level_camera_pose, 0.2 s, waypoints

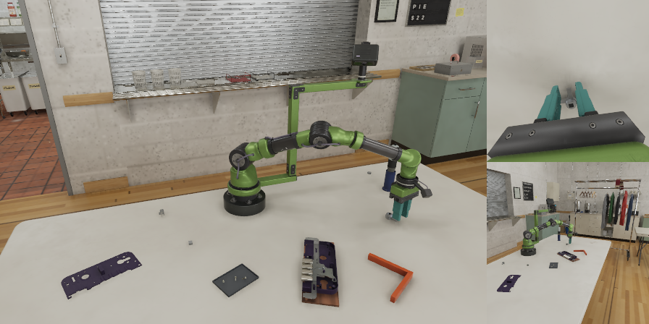R 550 686 1056, 0 100 0, -86 0 -51, 30. Camera 725, -1 40 91, 100 2 0
R637671514500600500414500449030

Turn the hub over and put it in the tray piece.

R638671514500600500414500449030
